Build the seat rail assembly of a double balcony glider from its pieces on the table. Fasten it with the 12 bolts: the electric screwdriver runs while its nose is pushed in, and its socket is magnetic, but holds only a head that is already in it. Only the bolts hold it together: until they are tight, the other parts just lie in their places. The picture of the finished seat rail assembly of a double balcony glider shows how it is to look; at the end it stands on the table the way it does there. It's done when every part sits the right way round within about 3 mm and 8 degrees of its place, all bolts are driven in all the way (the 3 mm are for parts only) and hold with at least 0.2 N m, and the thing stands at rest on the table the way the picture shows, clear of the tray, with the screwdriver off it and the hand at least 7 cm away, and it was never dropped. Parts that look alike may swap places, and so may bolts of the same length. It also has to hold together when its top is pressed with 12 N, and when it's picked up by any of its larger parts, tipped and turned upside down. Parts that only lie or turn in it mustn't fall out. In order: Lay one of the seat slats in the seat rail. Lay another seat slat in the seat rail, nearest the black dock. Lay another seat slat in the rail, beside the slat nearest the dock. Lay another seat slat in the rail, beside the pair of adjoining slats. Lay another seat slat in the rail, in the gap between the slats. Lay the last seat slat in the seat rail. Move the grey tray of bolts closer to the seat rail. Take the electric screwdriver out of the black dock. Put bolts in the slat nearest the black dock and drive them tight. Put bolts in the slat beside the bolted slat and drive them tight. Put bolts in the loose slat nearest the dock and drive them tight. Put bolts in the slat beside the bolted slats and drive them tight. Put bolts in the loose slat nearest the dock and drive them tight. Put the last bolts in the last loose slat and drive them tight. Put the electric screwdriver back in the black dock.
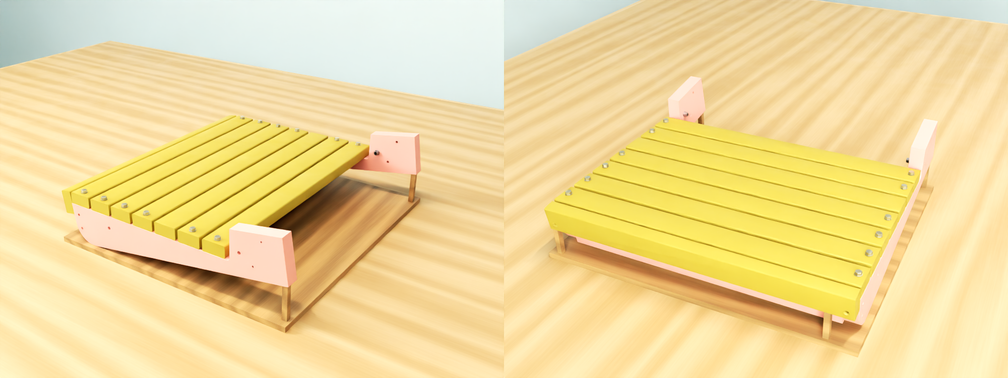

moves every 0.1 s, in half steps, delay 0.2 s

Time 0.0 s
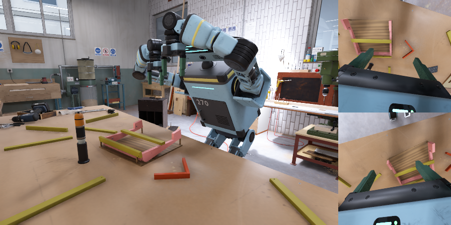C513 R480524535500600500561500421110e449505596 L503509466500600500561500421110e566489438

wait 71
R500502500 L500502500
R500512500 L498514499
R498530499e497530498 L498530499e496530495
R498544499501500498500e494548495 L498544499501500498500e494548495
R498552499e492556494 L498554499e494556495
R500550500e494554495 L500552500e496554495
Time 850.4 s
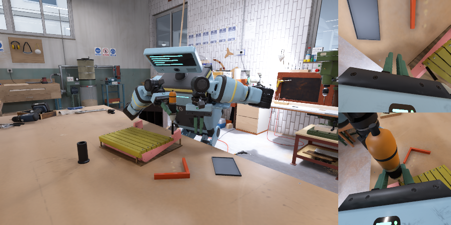C513 R505554474549556433420500440035e439569559 L531572457500600499405500530011e605535471

hold
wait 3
R500498500500498500500e486484502
Re471464505
R499498502500500500500e464454508
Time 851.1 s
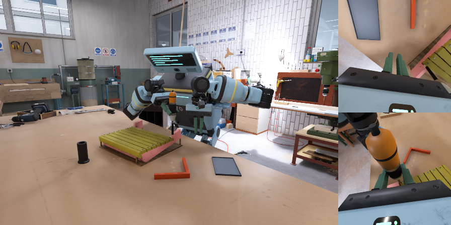C513 R505554473550556434420500440035e438567559 L532572457500600499405500530011e605535471

Re464452508
Re475466506 Le502494501
hold
hold
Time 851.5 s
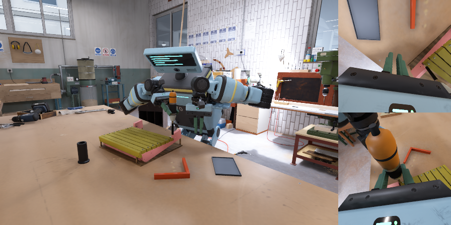C513 R505554473550556434420500440035e432558561 L531573457500600499405500530011e606534471

hold
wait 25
R497500500
R492502497
R488504496
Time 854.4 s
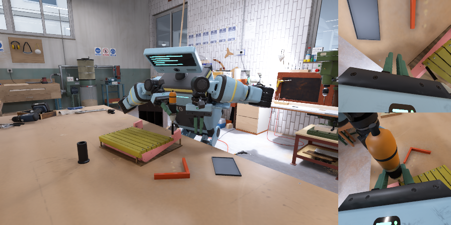C513 R505554473550556434420500440035e431558561 L531572457500600499405500530011e606534471

R486504495
R489502494
R494502495
R498502499
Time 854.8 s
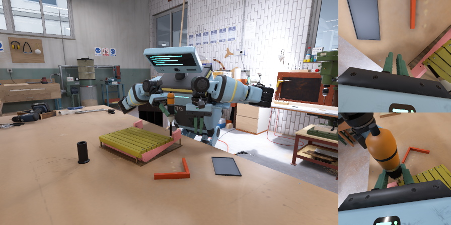C513 R502555472550556434420500440035e431559562 L531572457500600499405500530011e606534471

R499504502
hold
hold
hold
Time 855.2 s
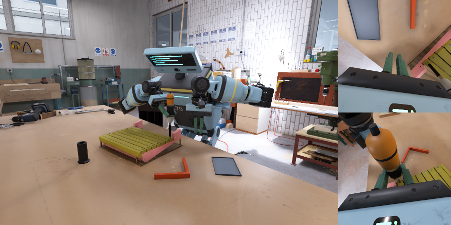C513 R502556472550556434420500440035e430559562 L531572457500600499405500530011e606534471

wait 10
R500502500
hold
R500504500
R500508500
